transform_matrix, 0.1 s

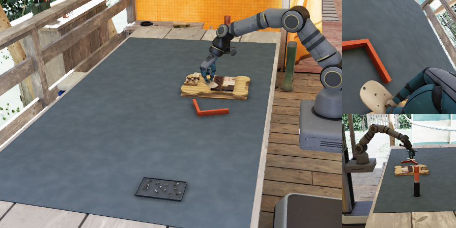R 570 -100 91, -8 -9 -99, 79 60 -12, 0, tips 13 31 104, 13 48 105, 5 37 55. Base. Camera 258 1630 831, 24 -85 -46, -97 -25 -4
matrix: -0.609 0.789 -0.078 0.570 0.792 0.603 -0.094 -0.100 -0.027 -0.119 -0.993 0.091; gripper: 0.000; thumb: 0.013 0.031 0.104; index: 0.013 0.048 0.105; middle: 0.005 0.037 0.055
base: 0.000 0.000 0.000

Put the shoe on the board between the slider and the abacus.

matrix: -0.462 0.885 -0.063 0.580 0.887 0.458 -0.062 -0.125 -0.026 -0.084 -0.996 0.088; thumb: 0.014 0.037 0.102; index: 0.014 0.041 0.103
